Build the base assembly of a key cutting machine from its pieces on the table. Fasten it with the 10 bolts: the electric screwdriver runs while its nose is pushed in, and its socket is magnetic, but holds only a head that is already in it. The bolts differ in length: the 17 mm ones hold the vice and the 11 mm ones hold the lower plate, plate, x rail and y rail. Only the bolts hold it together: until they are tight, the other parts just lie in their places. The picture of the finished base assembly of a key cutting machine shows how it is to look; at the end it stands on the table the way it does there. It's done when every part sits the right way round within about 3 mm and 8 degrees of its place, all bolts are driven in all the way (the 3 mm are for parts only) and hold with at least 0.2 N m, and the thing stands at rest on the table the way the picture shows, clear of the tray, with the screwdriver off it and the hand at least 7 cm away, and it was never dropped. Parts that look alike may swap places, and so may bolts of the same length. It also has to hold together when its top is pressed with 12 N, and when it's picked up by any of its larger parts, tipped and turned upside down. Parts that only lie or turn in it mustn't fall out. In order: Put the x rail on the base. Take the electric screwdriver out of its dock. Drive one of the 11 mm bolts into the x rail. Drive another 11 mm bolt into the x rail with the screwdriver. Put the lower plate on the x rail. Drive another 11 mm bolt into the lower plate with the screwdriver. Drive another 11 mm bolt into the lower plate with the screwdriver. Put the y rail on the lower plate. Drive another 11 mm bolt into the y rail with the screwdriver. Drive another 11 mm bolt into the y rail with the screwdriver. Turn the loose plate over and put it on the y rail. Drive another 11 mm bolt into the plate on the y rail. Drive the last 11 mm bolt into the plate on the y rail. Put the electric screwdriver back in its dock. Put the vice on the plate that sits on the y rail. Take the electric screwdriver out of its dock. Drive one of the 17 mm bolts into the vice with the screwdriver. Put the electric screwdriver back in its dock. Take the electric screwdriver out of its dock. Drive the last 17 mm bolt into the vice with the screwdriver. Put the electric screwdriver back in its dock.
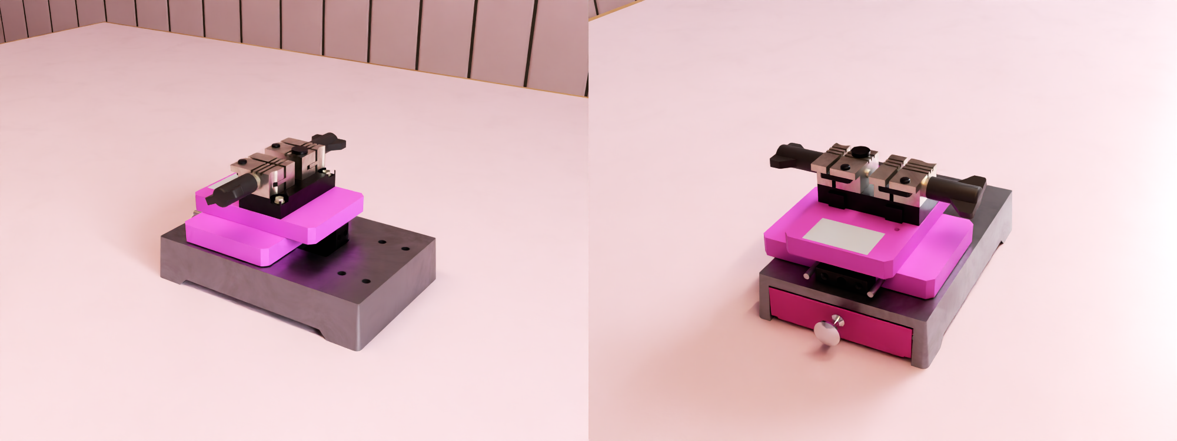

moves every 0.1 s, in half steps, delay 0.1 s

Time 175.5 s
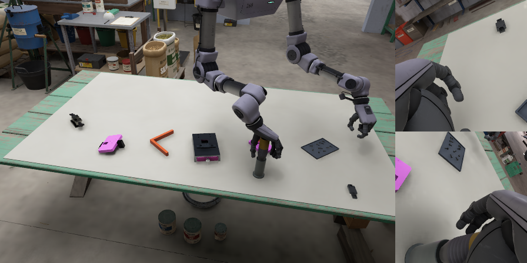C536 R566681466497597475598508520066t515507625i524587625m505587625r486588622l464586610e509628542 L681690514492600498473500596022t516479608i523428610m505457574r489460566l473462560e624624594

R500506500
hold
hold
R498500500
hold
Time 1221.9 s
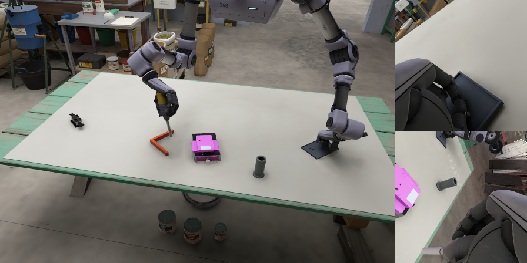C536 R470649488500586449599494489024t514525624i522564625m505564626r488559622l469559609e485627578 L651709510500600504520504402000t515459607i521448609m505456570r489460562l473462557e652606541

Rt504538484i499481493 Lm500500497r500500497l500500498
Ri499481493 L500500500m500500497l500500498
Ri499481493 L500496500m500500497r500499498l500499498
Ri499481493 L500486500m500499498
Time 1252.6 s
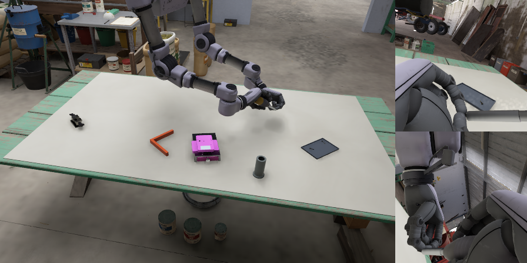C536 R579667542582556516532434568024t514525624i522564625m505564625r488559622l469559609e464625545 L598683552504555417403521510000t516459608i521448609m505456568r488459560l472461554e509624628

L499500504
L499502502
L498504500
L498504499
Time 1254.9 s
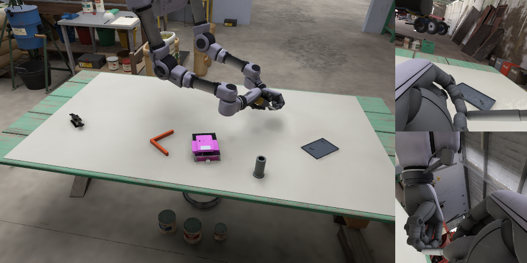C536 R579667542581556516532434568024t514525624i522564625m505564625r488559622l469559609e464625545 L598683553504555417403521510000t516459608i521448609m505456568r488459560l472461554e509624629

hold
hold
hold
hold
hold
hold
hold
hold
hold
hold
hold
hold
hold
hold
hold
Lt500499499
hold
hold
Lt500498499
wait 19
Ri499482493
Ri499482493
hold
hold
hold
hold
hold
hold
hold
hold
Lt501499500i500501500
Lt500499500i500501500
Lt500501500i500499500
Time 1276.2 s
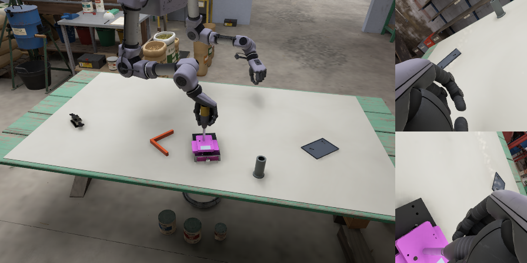C536 R508669503496595470591516538023t514525624i522563625m505564625r488559622l469559609e424626552 L581678615507598484461518590000t515465608i522442609m505457574r489460566l473462559e496624675

Ri499482494
R498506500i499482493
Ri499482493
R498508500500502502500i499482493
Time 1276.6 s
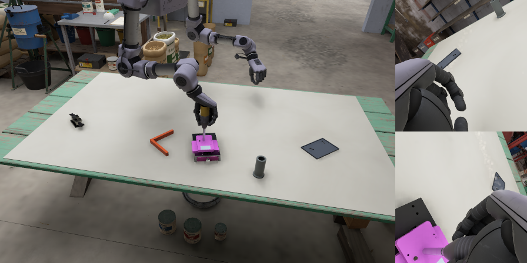C536 R508669503496595470591516538023t514525624i522563625m505564625r488559622l469559609e424626552 L581678615507598484461518590000t515465608i522442609m505457574r489460566l473462559e496624675

Ri499482493
Ri499482493
Ri499482493
Ri499482493
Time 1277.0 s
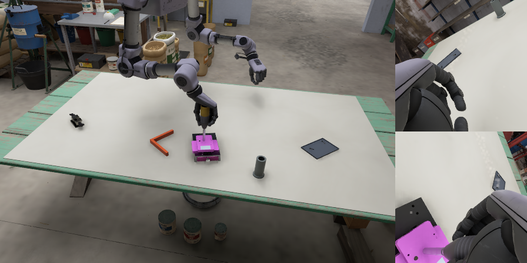C536 R508669503496595470591516537023t514525624i522564625m505564625r488559622l469559609e424626552 L581678615507598484461518590000t515465608i522442609m505457574r489460566l473462559e496624675

Ri499482493
Ri499482493
Ri499482493
Ri499482493
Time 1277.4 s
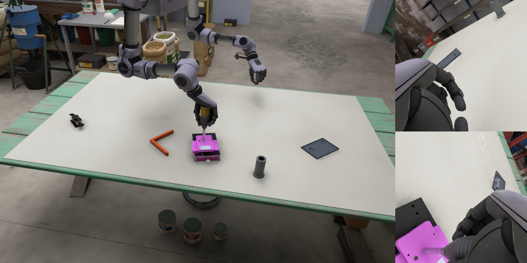C536 R508669503496595470591516537023t514525624i522564625m505564625r488559622l469559609e424626552 L581678615507598484461518590000t515465608i522442609m505457574r489460566l473462559e496624675

Ri499482493
Ri499482493
Ri499482493
R499508502i499482493
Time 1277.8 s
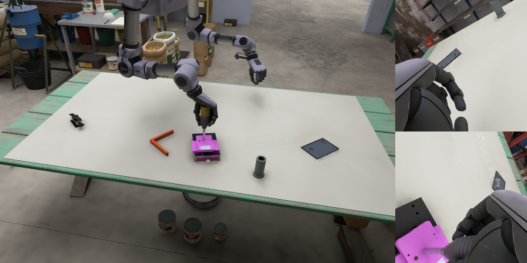C536 R508670503496595470591516537023t514525624i522564625m505564625r488559622l469559609e424626552 L581678615507598484461518590000t515465608i522442609m505457574r489460566l473462559e496624675

R499508502500502500500i499482493
Ri499482493
Ri499482493
R500506502i499482493
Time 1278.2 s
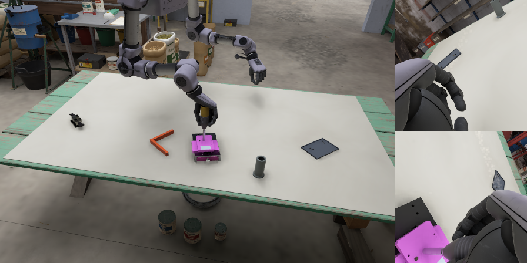C536 R508670503496595470592516536023t514525624i522563625m505564625r488559622l469559609e424626553 L581678615507598484461518590000t515465608i522442609m505457574r489460566l473462559e496624675

R500508502i499482493
hold
hold
Ri499483494
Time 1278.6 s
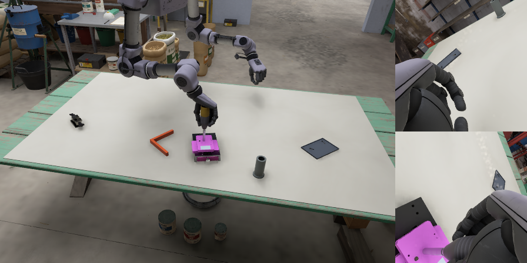C536 R508670503495595470592516536023t514525624i522563625m505564625r488559622l469559609e425626553 L581678615507598484461518590000t515465608i522442609m505457574r489460566l473462559e496624675

R499506502500502500500
R499508502
Ri499482493
Ri499482493
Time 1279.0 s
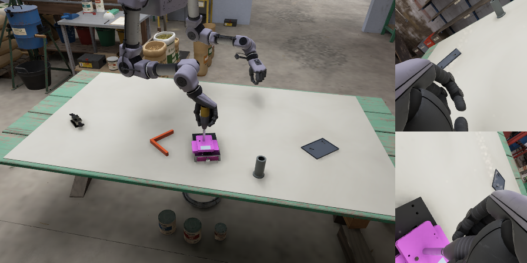C536 R508670503495595469592516535023t514525624i522563625m505564625r488559622l469559609e425626553 L581678615507598484461518590000t515465608i522442609m505457574r489460566l473462559e496624675

Ri499482493
Ri499482493
R498508500502502500500
Rt507539484i499483494
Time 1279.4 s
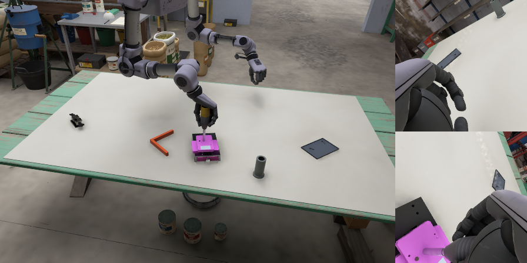C536 R508670504495595469592516536024t511525624i522562624m505564625r488559622l469559609e425626554 L581678615507598484461518590000t515465608i522442609m505457574r489460566l473462559e496624675

R500498500500500500500t510540483i499484494
Rt506539483i499483494
Ri499483494
Ri499483494
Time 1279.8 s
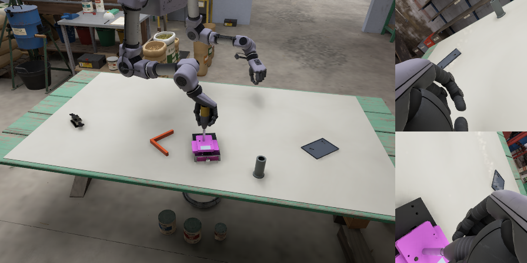C536 R508670503495595469592516536024t514525624i522563625m505564625r488559622l469559609e425626553 L581678615507598484461518590000t515465608i522442609m505457574r489460566l473462559e496624675

R500502502500500500500i499483494
hold
hold
R500500500500498500500
R498498500500494500500
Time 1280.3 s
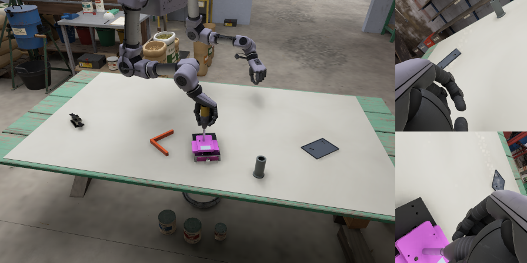C536 R508670503495595469592516536024t514525624i522563625m505564625r488559622l469559609e425626554 L581678615507598484461518590000t515465608i522442609m505457574r489460566l473462559e496624675

R498496500502492500500i499482493
R498492500502494500500t505539484i499482493
R500490500500496500500i499482493
R500490500500496500500i499482493
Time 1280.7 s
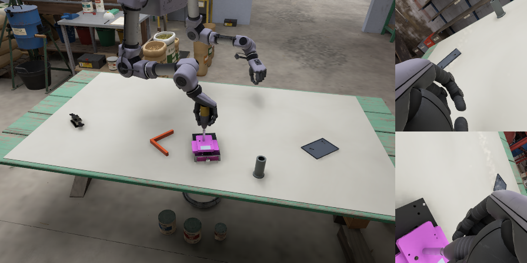C536 R508669503497595469590516540024t515525624i522564625m505564625r488559622l469559609e424626552 L581678615507598484461518590000t515465608i522442609m505457574r489460566l473462559e496624675

R501492498500500500500i499482493
R501492498500508500500t504538484i499482493
R500494502500504500500i499482493
R499494502500494500500i499482493
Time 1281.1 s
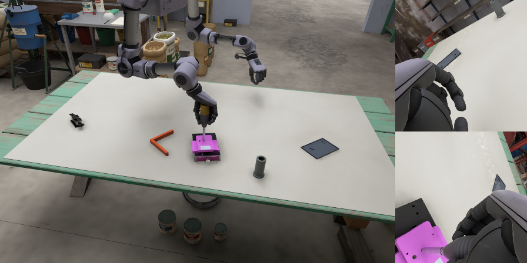C536 R508668503496595469591516539024t515526624i522564625m505564625r488559622l469559609e424626552 L581678615507598484461518590000t515465608i522442609m505457574r489460566l473462559e496624675

R500494500500496500500i499482493
R501494498500506500500i499482493
R502494500i499482493
R500492500500498500500i499482493
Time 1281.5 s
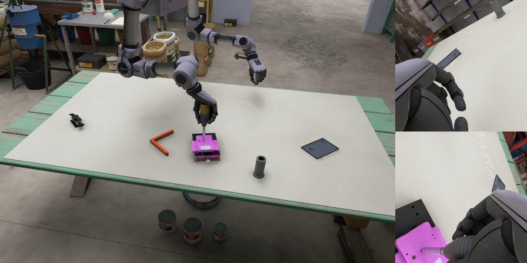C536 R508667503496595469591516539024t515525624i522564625m505564625r488559622l469559609e424626552 L581678615507598484461518590000t515465608i522442609m505457574r489460566l473462559e496624675

R500488498i499482493
R501484498500498500500i499482493
R502476500i499482493
R502470500i499482493
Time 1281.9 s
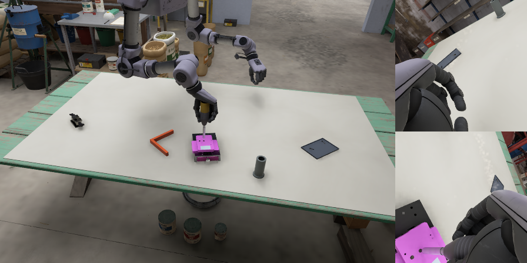C536 R508665503497595469590516540024t515526624i522564625m505564625r488559622l469559609e424626551 L581678615507598484461518590000t515465608i522442609m505457574r489460566l473462559e496624675

R501470498500502502500i499482493
R502476500i499482493
R502486501i499482493
R500494500i499482493
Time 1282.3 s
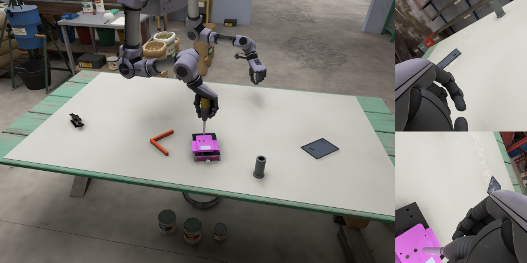C536 R508659503496595469590517539024t515526624i522564625m505564625r488559622l469559609e426627550 L581678615507598484461518590000t515465608i522442609m505457574r489460566l473462559e496624675

Ri499482493
Ri499482493
Ri499482493
Ri499482493
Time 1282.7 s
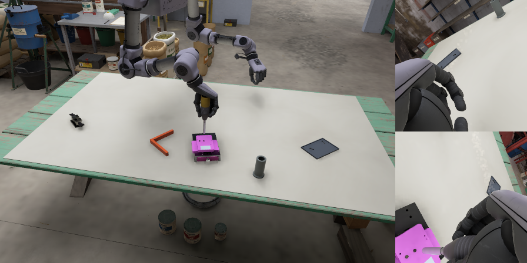C536 R508659503496595470590517539024t515526624i522564625m505564625r488559622l469559609e426627550 L581678615507598484461518590000t515465608i522442609m505457574r489460566l473462559e496624675

Ri499482493
Ri499482493
Ri499482493
Ri499482493
Ri499482493
Ri499482493
Rt503538484i499482493
Ri499482493
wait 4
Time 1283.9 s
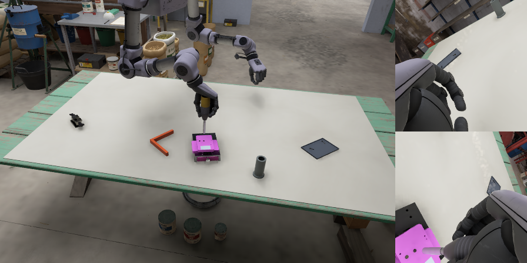C536 R508659503496595470590517539024t514525624i522564625m505564625r488559622l469559609e426627550 L581678615507598484461518590000t515465608i522442609m505457574r489460566l473462559e496624675

hold
hold
hold
hold
hold
hold
hold
hold
hold
hold
hold
hold
hold
hold
hold
hold
Ri499482494
Ri499482494
hold
Ri499482493
Ri499482493
Ri499482493
Ri499482493
Ri499482493
Ri499482493
Ri499482493
Ri499482493
Ri499482493
Ri499482493
Ri499482493
Ri499482493
Ri499482493
Ri499482493
Ri499482493
Ri499482493
Ri499482493
Ri499482493
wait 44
R502498500
R511498493
R525496484
R547496471
R563494461
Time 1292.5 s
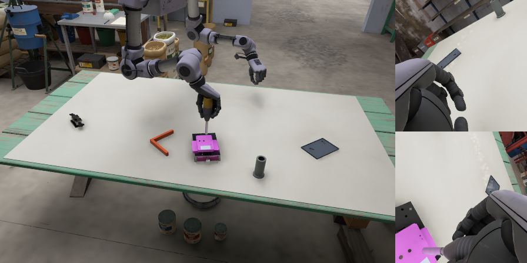C536 R512658501496595470590517539024t515525624i522564625m505564625r488559622l469559609e429627548 L581678615507598484461517590000t515465608i522442609m505457574r489460566l473462559e496624675

R576492454
R581490450500502498500
R586492445
R585492443
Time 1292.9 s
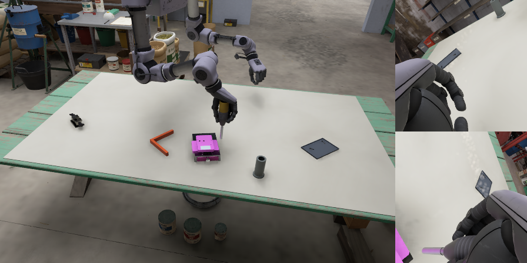C536 R528658491496595470591516539024t514525624i522564625m505564625r488559622l469559609e444628539 L581678615507598484461518590000t515465608i522442609m505457574r489460566l473462559e496624675

R587492441
R585492441500502500500
R583492444
R585492443
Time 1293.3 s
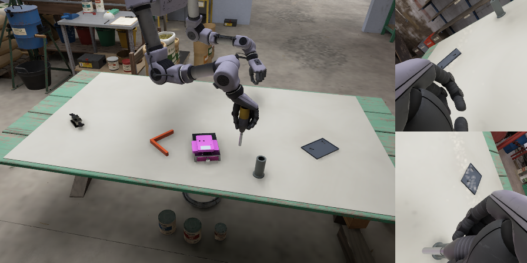C536 R546657478495595471591517538024t514525624i522564625m505564625r488559622l469559609e463623528 L581678615507598484461518590000t515465608i522442609m505457574r489460566l473462559e496624675

R579492449
R566494458
R547498471i499482494
R529498483i499482494
